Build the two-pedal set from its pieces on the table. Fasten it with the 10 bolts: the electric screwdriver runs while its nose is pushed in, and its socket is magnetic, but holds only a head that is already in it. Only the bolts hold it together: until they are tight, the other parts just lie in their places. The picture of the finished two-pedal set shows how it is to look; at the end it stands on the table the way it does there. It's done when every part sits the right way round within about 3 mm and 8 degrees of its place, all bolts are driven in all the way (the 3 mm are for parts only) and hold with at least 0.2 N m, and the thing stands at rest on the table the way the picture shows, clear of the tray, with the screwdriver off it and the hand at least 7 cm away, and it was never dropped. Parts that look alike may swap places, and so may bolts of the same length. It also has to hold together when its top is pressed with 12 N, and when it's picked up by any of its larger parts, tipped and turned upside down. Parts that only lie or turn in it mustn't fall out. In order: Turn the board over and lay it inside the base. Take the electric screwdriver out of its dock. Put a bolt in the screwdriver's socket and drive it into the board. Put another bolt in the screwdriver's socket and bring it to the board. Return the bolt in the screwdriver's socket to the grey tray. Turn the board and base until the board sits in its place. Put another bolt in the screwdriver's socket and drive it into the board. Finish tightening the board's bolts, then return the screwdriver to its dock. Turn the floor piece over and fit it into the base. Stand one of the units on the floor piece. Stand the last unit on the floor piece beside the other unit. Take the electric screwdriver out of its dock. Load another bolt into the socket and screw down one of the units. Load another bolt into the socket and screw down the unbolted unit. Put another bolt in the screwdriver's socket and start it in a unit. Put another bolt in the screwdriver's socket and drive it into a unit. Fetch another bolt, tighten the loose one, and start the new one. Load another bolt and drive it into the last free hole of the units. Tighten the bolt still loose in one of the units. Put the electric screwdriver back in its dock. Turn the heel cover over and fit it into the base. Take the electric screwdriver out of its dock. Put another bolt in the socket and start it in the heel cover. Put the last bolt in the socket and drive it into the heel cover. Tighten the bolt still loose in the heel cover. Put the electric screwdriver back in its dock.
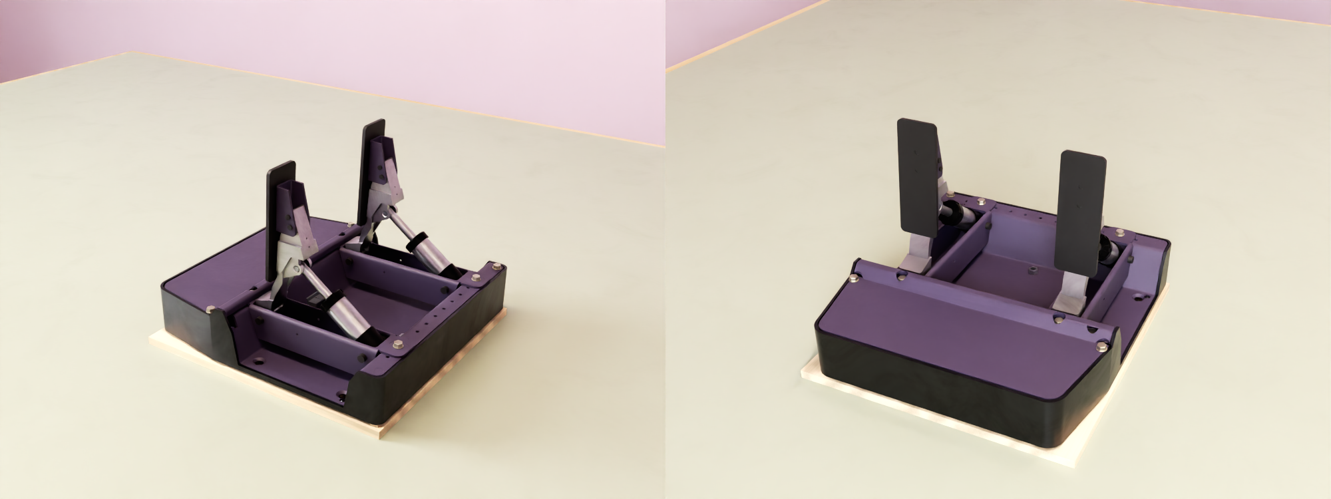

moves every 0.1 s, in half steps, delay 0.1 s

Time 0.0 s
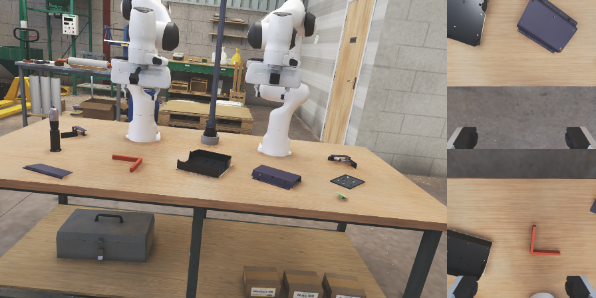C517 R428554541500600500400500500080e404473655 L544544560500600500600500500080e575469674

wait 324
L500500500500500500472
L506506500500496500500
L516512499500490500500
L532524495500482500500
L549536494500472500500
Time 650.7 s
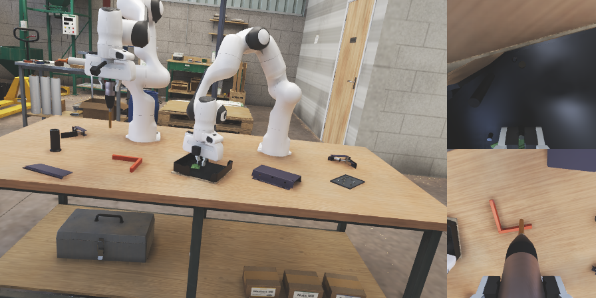C517 R391554573500600500403500524037e389469688 L484629593500600499582499442005e524494659

hold
hold
hold
hold
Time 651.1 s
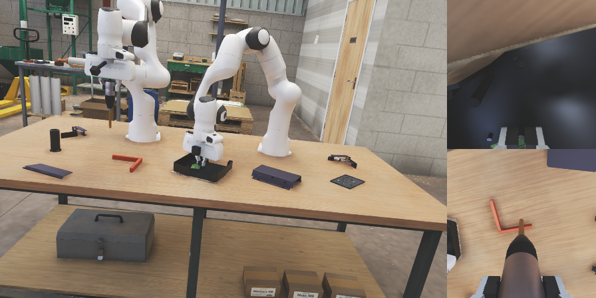C517 R391554573500600500403500524037e389469688 L484629593500600499581499442005e524494659

hold
L500500500502500499515
L500500500502500499505
hold
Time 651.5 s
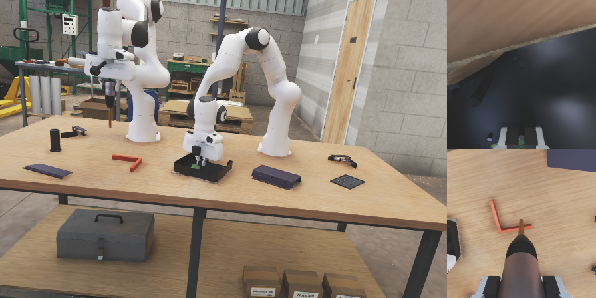C517 R391554573500600500403500524037e389469688 L484629593500600500581500442010e524494659

L500500500500500500497
hold
hold
L500500500500500500497
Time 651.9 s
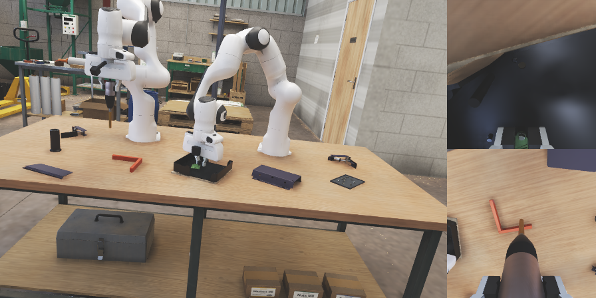C517 R391554573500600500403500524037e389469688 L484629593500600500581500442017e524494659

L500500500500502500500
L500500500500506500500
L500500500500514500497
L501500497500524500500
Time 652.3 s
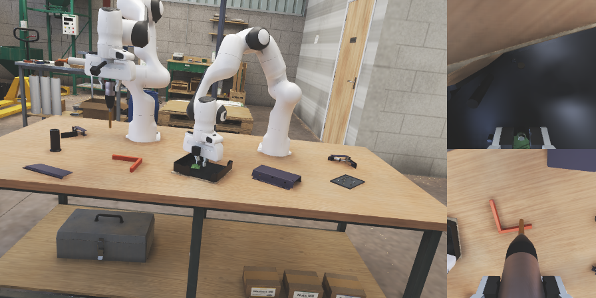C517 R391554573500600500403500524037e389469688 L484629593501600500580500440014e524494659

L501500497500530500500
L501498497500534500500
L500498500501536502500
L502500499501536502500
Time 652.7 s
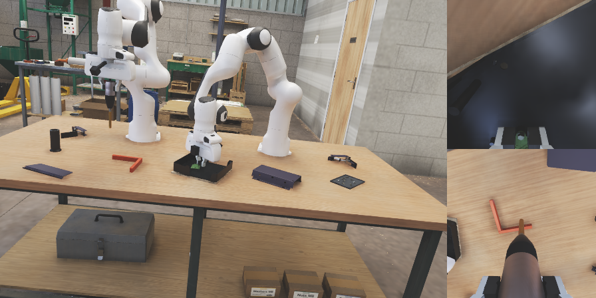C517 R391554573500600500403500524037e389469688 L484629593501600500566500425011e526493657

L504502499500536500503
L502502499500536500500e501500497
L499500498500536500496
L500500500500536500500
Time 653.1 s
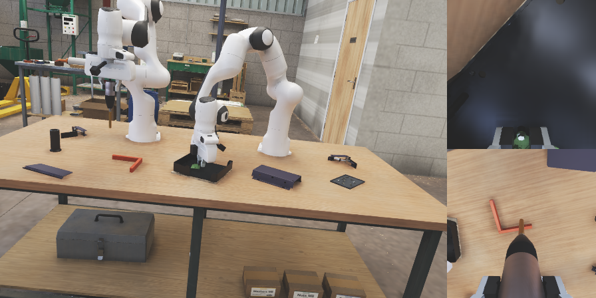C517 R391554573500600500403500524037e389469688 L484629592500600500542500409014e527493655

L499500498500536500500
L497500499500536500500
L496500499500534500500
L496500499501530502500
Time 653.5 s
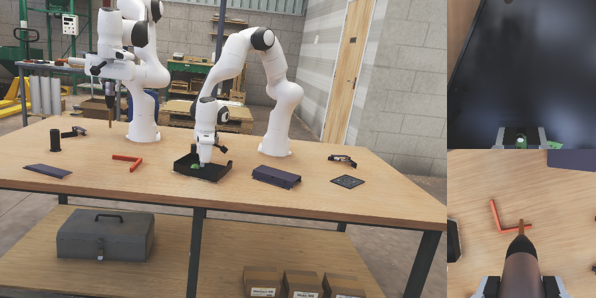C517 R391554573500600500403500524037e389469688 L485629592501600500516500401009e529492653

L496500499501522502500
L498500501500514500500
hold
L502502499500502500500
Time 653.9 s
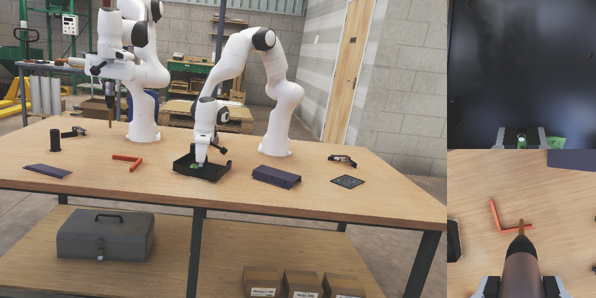C517 R391554573500600500403500524037e389469688 L484629592500600500499500400009e530492652

hold
hold
hold
L502502499500498500497
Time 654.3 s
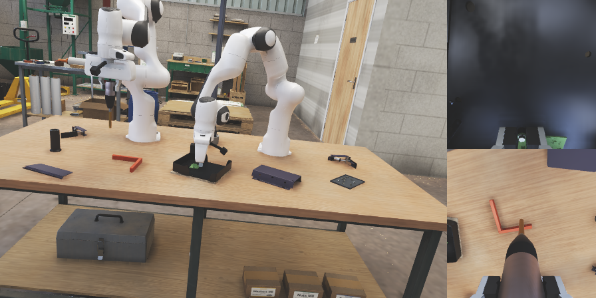C517 R391554573500600500403500524037e389469688 L484629592500600500497500400009e530492652

hold
L502500499500500500500
hold
hold
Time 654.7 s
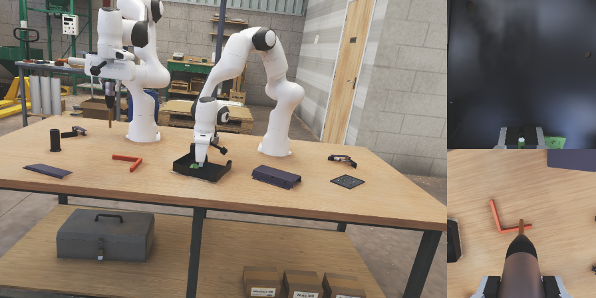C517 R391554573500600500403500524037e389469688 L484629592500600500498500400006e530492652

hold
L500502500500500500506
hold
hold
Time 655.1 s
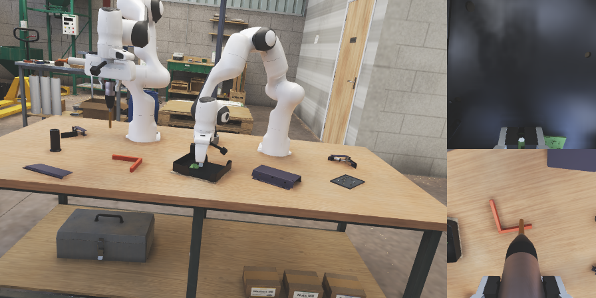C517 R391554573500600500403500524037e389469688 L484629592500600500498500400006e530492652

hold
hold
hold
hold
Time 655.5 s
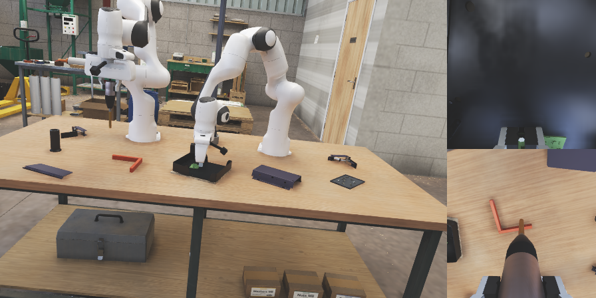C517 R391554573500600500403500524037e389469688 L484629592500600500498500400006e530492652

hold
hold
hold
hold
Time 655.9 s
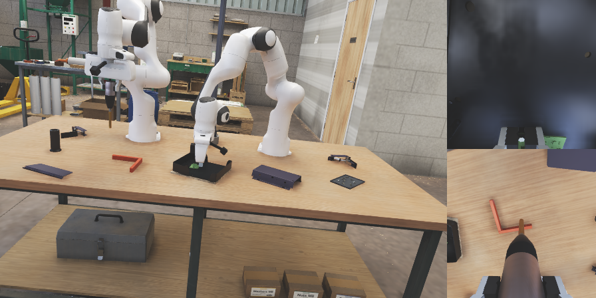C517 R391554573500600500403500524037e389469688 L484629592500600500498500400006e530492652

hold
L500502500500500500492
hold
hold
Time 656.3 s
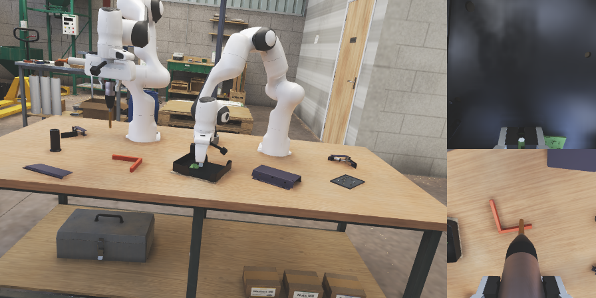C517 R391554573500600500403500524037e389469688 L484629592500600500498500400006e530492652

hold
hold
hold
hold
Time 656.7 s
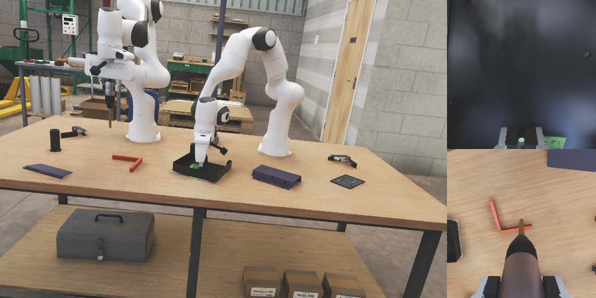C517 R391554573500600500403500524037e389469688 L484629592500600500498500400005e530492652

hold
hold
hold
hold
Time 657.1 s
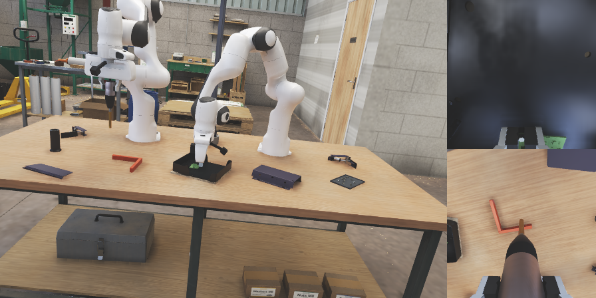C517 R391554573500600500403500524037e389469688 L484629592500600500497500400005e530492652

hold
hold
hold
hold
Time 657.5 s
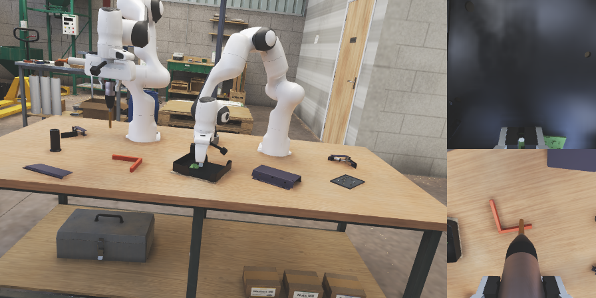C517 R391554573500600500403500524037e389469688 L484629592500600500497500400005e530492652

hold
hold
hold
hold
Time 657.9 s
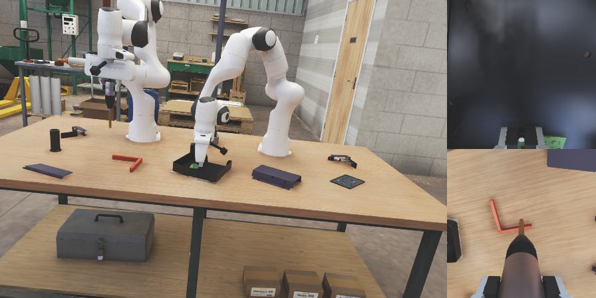C517 R391554573500600500403500524037e389469688 L484629592500600500498500400005e530492652

hold
hold
hold
hold
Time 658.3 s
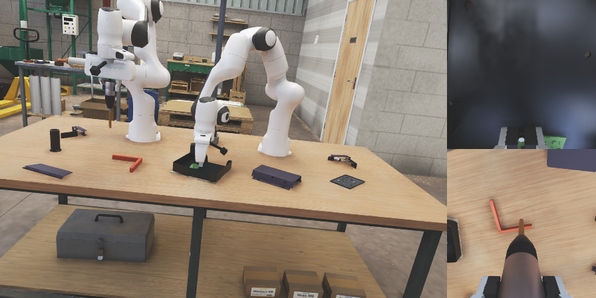C517 R391554573500600500403500524037e389469688 L484629592500600500498500400005e530492652

hold
hold
hold
hold
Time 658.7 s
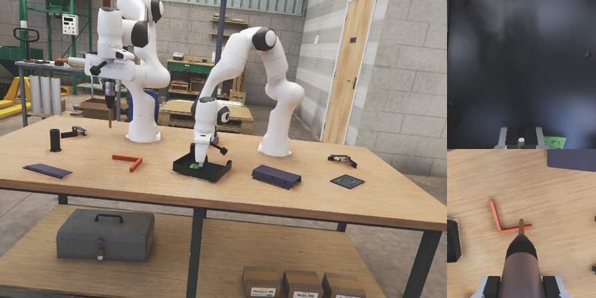C517 R391554573500600500403500524037e389469688 L484629592500600500498500400005e530492652

hold
hold
hold
hold
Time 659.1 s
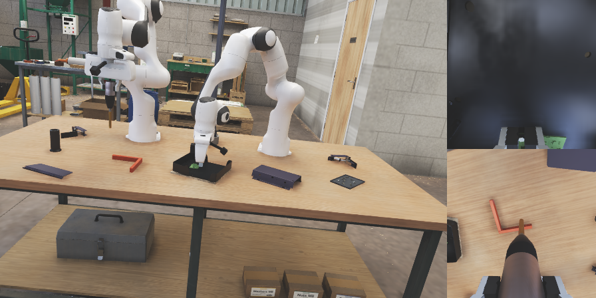C517 R391554573500600500403500524037e389469688 L484629592500600500498500400005e530492652

hold
hold
hold
hold
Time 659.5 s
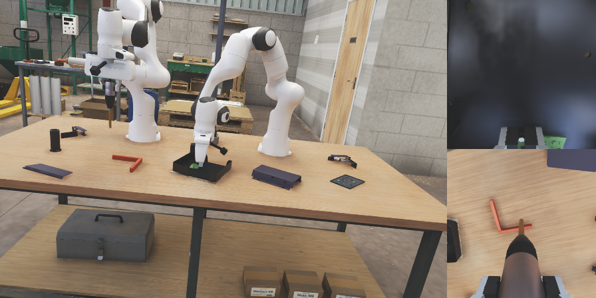C517 R391554573500600500403500524037e389469688 L484629592500600500498500400005e530492652

L500502500500496500500
L500502500500494500500
L500502500500490500500
L500502500500486500500
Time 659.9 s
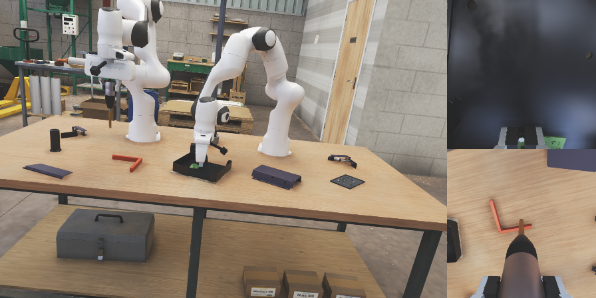C517 R391554573500600500403500524037e389469688 L484629592500600500500500400005e530492652

L500502500500482500500
L500500500500480500500
L500500500500478500500
L500500500500476500500
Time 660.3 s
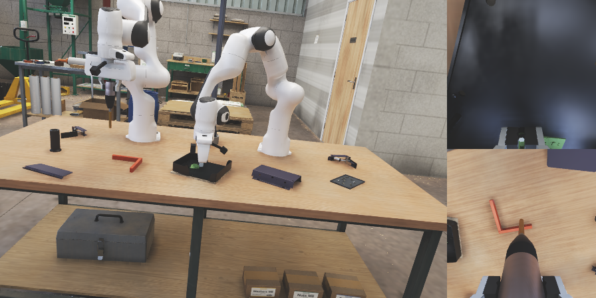C517 R391554573500600500403500524037e389469688 L484629592500600500510500400005e529492653

L500500500500478500500
L500502500500480500500
L500500500500478500500
L500500500500478500500
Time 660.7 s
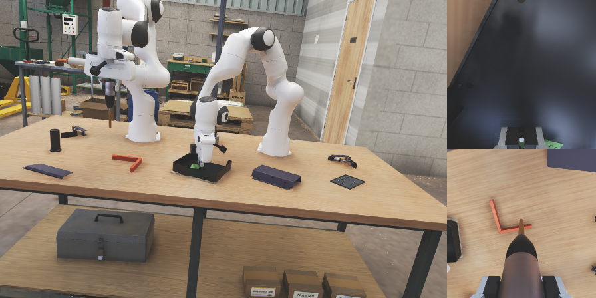C517 R391554573500600500403500524037e389469688 L484629592500600500528500404005e528492654

L500500500499480498500
L500500500499480498500
L501500497500484500500
L501500497500488500500
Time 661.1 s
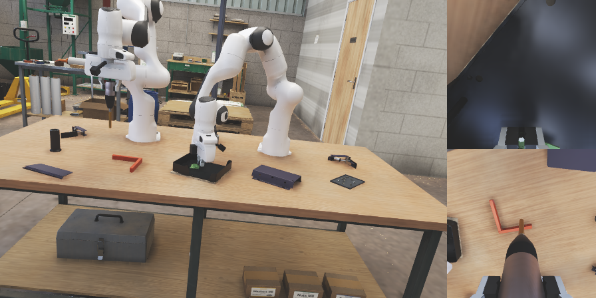C517 R391554573500600500403500524037e389469688 L484629593500600500543499410005e527493655

hold
L500500500500498500500
hold
hold
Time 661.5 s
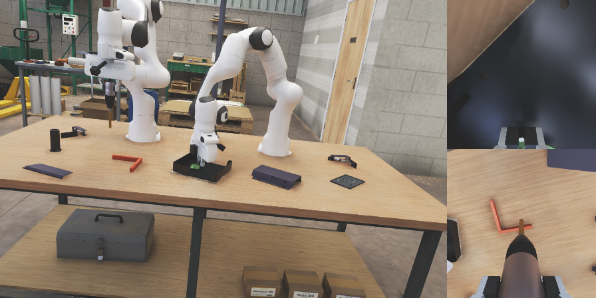C517 R391554573500600500403500524037e389469688 L484629593500600500548500412005e527493655

hold
hold
hold
hold
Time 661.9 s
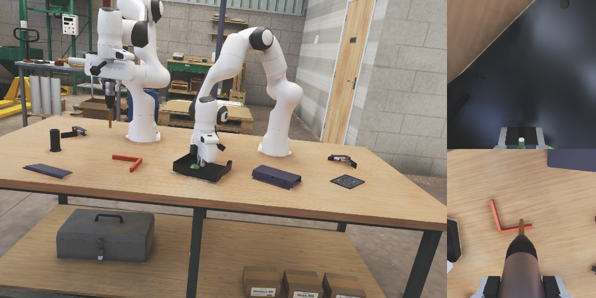C517 R391554573500600500403500524037e389469688 L484629593500600500548500412005e527493655

hold
hold
hold
hold
